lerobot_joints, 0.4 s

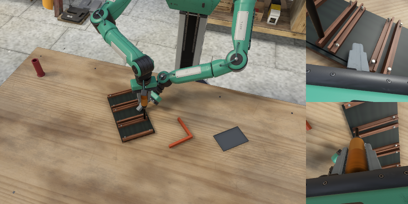R joints 69 19 -76 75 -111 91 23, 669 -80 189, 0 0 -100, 51 -86 0, 33. L joints 50 10 -98 77 -14 -41 -94, 615 -129 30, 73 -46 -51, -54 -84 0, 0. Torso joints 735. Base. Camera 1411 192 1122, -61 -19 -77, -30 95 0
{"right_j1.pos": 68.6, "right_j2.pos": 19.4, "right_j3.pos": -76.1, "right_j4.pos": 75.1, "right_j5.pos": -111.3, "right_j6.pos": 91.0, "right_j7.pos": 22.7, "right_grip.pos": 30, "left_j1.pos": 49.8, "left_j2.pos": 9.7, "left_j3.pos": -97.7, "left_j4.pos": 77.3, "left_j5.pos": -14.1, "left_j6.pos": -41.4, "left_j7.pos": -93.7, "left_grip.pos": 0, "t1.pos": 735.1, "forward.pos": 0.0, "left.pos": 0.0, "turn_left.pos": 0.0}

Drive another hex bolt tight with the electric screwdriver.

{"right_j1.pos": 68.2, "right_j2.pos": 19.4, "right_j3.pos": -76.1, "right_j4.pos": 74.8, "right_j5.pos": -111.5, "right_j6.pos": 90.2, "right_j7.pos": 22.5, "right_grip.pos": 21, "left_j1.pos": 49.8, "left_j2.pos": 9.4, "left_j3.pos": -98.3, "left_j4.pos": 76.2, "left_j5.pos": -12.5, "left_j6.pos": -41.0, "left_j7.pos": -94.2, "left_grip.pos": 3, "t1.pos": 734.1, "forward.pos": 0.0, "left.pos": 0.0, "turn_left.pos": 0.0}
